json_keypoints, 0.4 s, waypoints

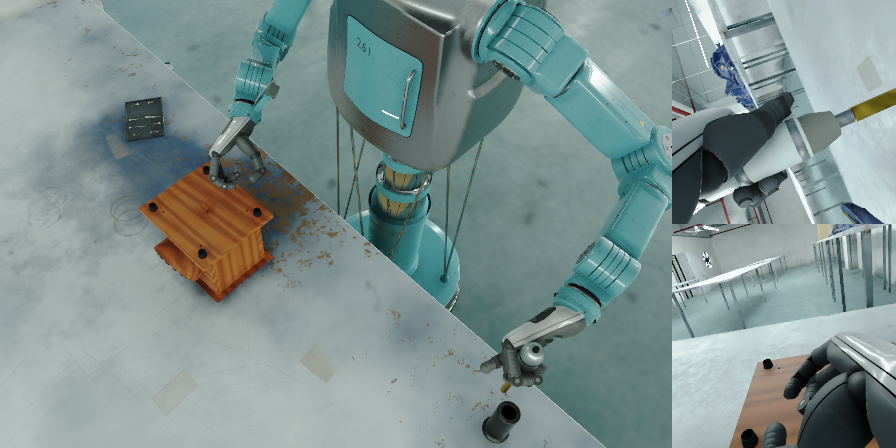R 454 -30 204, 20 79 -57, 97 -22 4, 15, tips 17 25 107, 17 68 108, 6 43 75. L 414 591 256, 65 62 -44, -71 70 -5, 0, tips 65 -96 79, 21 -36 80, 5 -36 71. Base. Camera 802 606 1042, -40 -44 -80, -74 67 1
{"right": {"points": [429.2, -125.2, 272.8, 436.5, -26.1, 203.2, 470.8, -33.8, 204.7], "thumb": [16.8, 25.4, 106.6], "index": [17.3, 67.8, 107.8], "middle": [6.5, 43.4, 74.8]}, "left": {"points": [336.3, 516.7, 309.1, 407.1, 598.2, 255.8, 421.3, 584.2, 256.8], "thumb": [64.7, -95.8, 79.3], "index": [20.9, -36.0, 80.5], "middle": [5.1, -35.8, 71.4]}, "base": [0.0, 0.0, 0.000]}

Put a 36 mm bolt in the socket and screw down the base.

{"right": {"points": [429.4, -127.3, 272.6, 436.6, -28.0, 203.2, 471.0, -35.8, 204.7], "thumb": [16.8, 24.6, 106.6], "index": [17.1, 66.9, 107.6], "middle": [6.5, 43.4, 74.7]}, "left": {"points": [336.3, 514.3, 311.2, 406.8, 595.9, 257.6, 421.0, 581.8, 258.6], "thumb": [64.5, -95.8, 79.3], "index": [21.0, -35.9, 74.4], "middle": [5.1, -37.9, 64.6]}, "base": [1.9, -94.5, 0.000]}
